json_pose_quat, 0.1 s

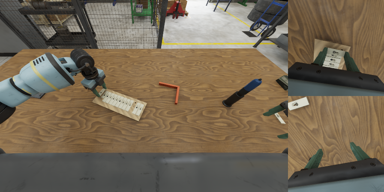R 336 -550 849, -3 1 -100, -99 15 3, 87. L 554 253 799, 0 0 -100, 92 -39 0, 53. Base. Head 0 55. Camera 204 0 1246, 57 0 -82, 0 -100 0
{"right": {"position": [0.336, -0.550, 0.849], "rotation": [0.009, 0.653, -0.757, -0.014], "gripper": 0.087}, "left": {"position": [0.554, 0.253, 0.799], "rotation": [0.000, 0.834, 0.552, -0.001], "gripper": 0.053}, "base": [0.000, 0.000, 0.000], "head": [-0.001, 0.959]}

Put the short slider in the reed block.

{"right": {"position": [0.356, -0.600, 0.846], "rotation": [0.012, 0.663, -0.749, -0.011], "gripper": 0.091}, "left": {"position": [0.553, 0.253, 0.799], "gripper": 0.049}}
